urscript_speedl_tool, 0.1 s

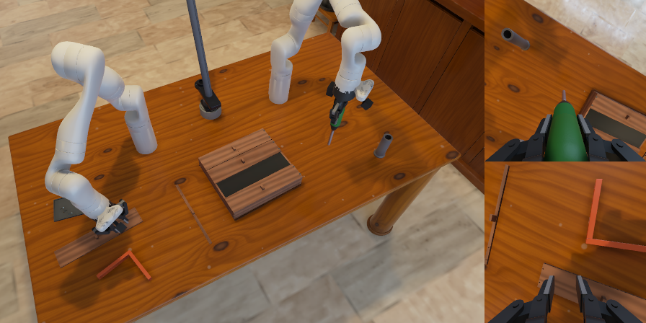R -411 1097 516, 16 98 9, -62 17 -77, 32. L 336 906 842, 1 100 0, -54 1 -84, 38. Camera 1966, 0 82 58, 100 -1 0

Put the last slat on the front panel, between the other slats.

speedl(in_tool([-0.152, 0.163, -0.006, -0.41, -0.11, 0.60]), a=5) # right
rq_move(151) # right
speedl(in_tool([0.000, -0.001, 0.000, 0.00, 0.00, 0.00]), a=5) # left
rq_move(255) # left
